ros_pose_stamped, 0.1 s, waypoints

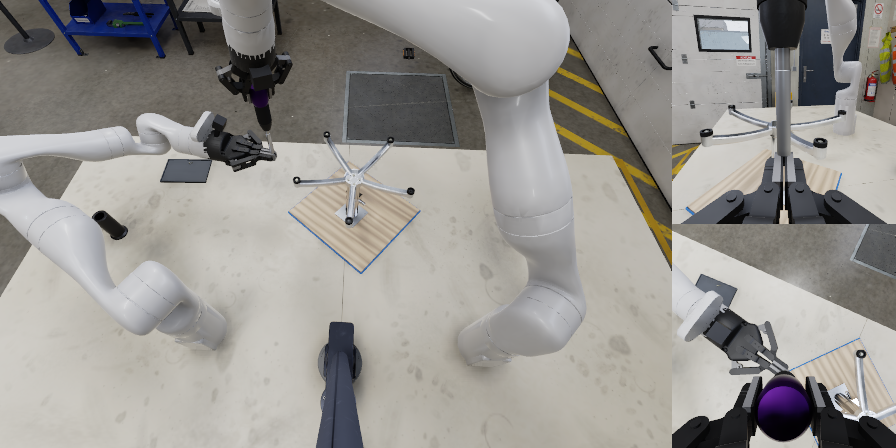R 445 189 1166, 33 18 -93, 43 -90 -2, 36. L 447 208 979, -17 -99 0, -99 17 0, 1. Camera -93 4 1570, 51 3 -86, 6 -100 0
right_pose: {position: {x: 0.4452, y: 0.1888, z: 1.1655}, orientation: {x: -0.957, y: -0.216, z: -0.185, w: 0.052}}
right_gripper: {position: 0.0362}
left_pose: {position: {x: 0.4473, y: 0.2082, z: 0.9795}, orientation: {x: 0.454, y: -0.542, z: 0.456, w: 0.541}}
left_gripper: {position: 0.0011}

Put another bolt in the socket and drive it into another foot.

right_pose: {position: {x: 0.4447, y: 0.1891, z: 1.1644}, orientation: {x: -0.958, y: -0.213, z: -0.184, w: 0.049}}
right_gripper: {position: 0.0268}
left_pose: {position: {x: 0.4474, y: 0.2082, z: 0.9809}, orientation: {x: 0.458, y: -0.543, z: 0.453, w: 0.539}}
left_gripper: {position: 0.0101}
